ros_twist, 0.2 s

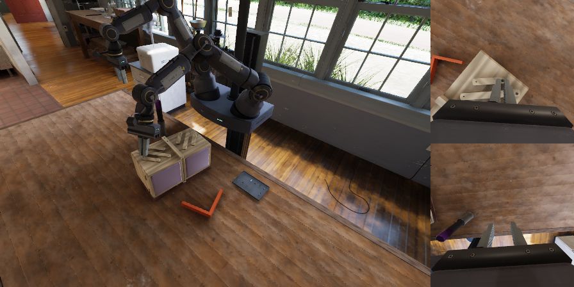R 452 -400 291, 0 0 -100, 0 -100 0, 36. L 650 51 191, 34 15 -93, 42 -91 1, 6. Base. Camera 900 605 725, -59 -47 -65, -65 76 5

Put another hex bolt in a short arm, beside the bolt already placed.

right_twist: {linear: {x: 0.000, y: 0.000, z: 0.000}, angular: {x: 0.00, y: 0.00, z: 0.00}}
right_gripper: {position: 0.036}
left_twist: {linear: {x: 0.001, y: 0.000, z: -0.013}, angular: {x: 0.00, y: 0.00, z: 0.00}}
left_gripper: {position: 0.000}
cmd_vel: {linear: {x: 0.000, y: 0.000}, angular: {z: 0.00}}
